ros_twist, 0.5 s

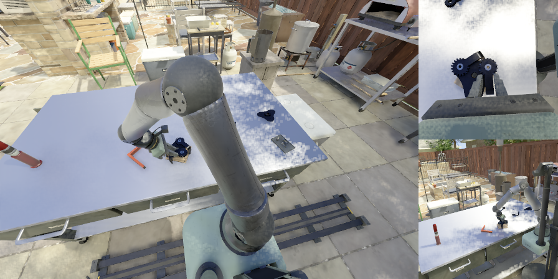R 402 210 92, 8 -53 -85, -99 -16 0, 25. Base. Head -13 52. Camera 6 133 651, 60 -14 -78, -23 -97 0

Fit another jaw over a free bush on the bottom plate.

twist: {linear: {x: -0.001, y: -0.003, z: -0.024}, angular: {x: 0.00, y: 0.00, z: 0.00}}
gripper: {position: 0.025}
cmd_vel: {linear: {x: 0.000, y: 0.000}, angular: {z: 0.000}}
head: {pan: 0.00, tilt: 0.00}
